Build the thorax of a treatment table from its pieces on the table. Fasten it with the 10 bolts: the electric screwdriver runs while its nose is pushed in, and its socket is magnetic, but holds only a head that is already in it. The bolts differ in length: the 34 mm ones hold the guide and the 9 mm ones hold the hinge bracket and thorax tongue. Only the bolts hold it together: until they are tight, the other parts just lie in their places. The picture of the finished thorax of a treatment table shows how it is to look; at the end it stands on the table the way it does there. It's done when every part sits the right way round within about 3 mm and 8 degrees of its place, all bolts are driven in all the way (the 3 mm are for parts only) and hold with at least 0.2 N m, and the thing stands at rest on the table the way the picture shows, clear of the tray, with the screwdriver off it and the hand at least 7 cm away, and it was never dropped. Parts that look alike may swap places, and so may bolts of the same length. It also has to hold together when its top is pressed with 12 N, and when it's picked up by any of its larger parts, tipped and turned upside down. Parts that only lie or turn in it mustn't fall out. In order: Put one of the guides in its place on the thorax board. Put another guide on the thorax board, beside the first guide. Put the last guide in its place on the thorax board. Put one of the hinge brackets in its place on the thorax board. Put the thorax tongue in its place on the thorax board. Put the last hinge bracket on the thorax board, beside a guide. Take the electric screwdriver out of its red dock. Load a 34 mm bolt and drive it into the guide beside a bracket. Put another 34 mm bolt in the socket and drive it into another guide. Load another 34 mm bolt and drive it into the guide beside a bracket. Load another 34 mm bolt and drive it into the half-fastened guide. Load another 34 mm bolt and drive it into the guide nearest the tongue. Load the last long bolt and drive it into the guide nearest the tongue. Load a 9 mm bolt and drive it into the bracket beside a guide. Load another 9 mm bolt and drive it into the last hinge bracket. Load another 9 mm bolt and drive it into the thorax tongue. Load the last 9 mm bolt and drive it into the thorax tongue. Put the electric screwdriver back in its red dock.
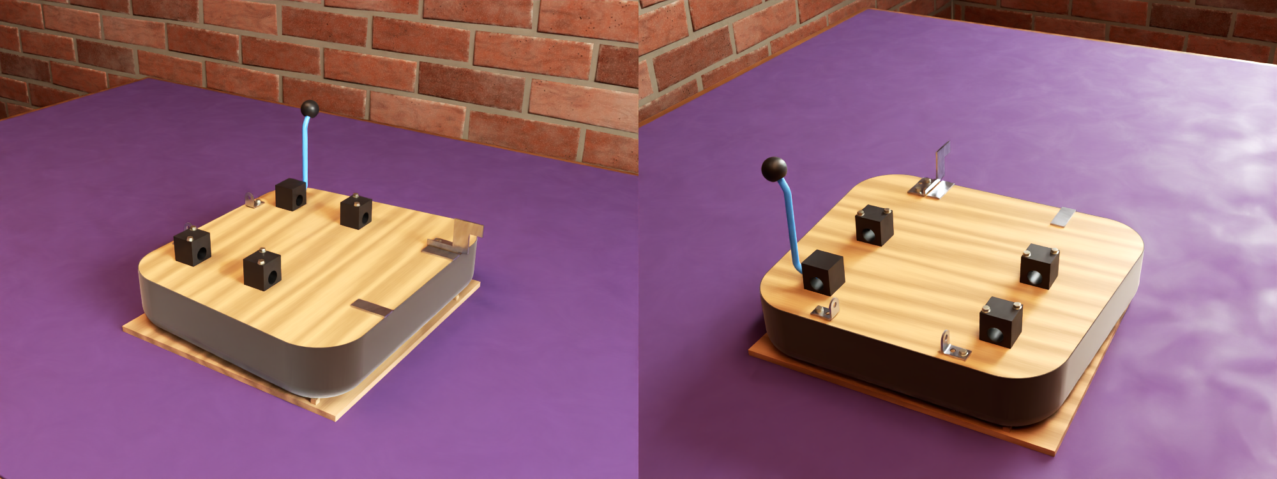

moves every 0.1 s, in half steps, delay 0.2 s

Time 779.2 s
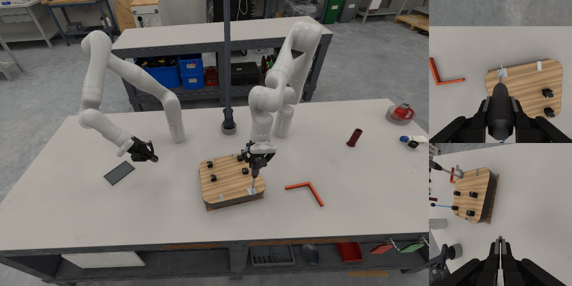C545 R419686414560580502426556464002e372576476 L534672389500600498400500497031e577569453

R525500492461458484500 L504512502
R527502495460458482500e436560502
R527504495459458484500
R527504495457460484500 L502512500
R527502495457462484500
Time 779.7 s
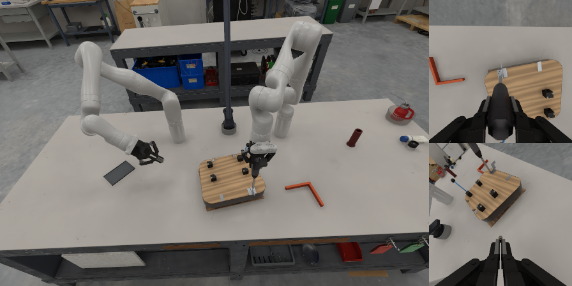C545 R427686412571570502461541418002e357588476 L534673389500600498400500496031e577569453

R524500496459466486500
R527496495463470488500 L502514502
R529486495471478491500
R526478497481486492500
R520476498
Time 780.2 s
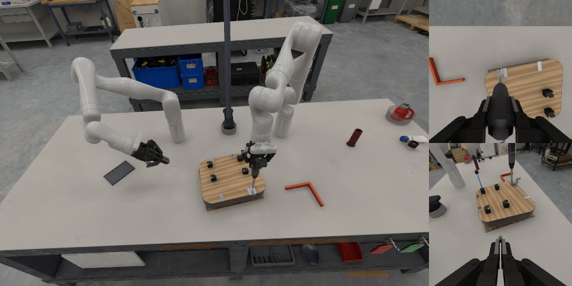C545 R434686410579561502496509400002e344604475 L534673389500600498400500497031e577569453

R512480499498498498500
hold
hold
hold
R500500500
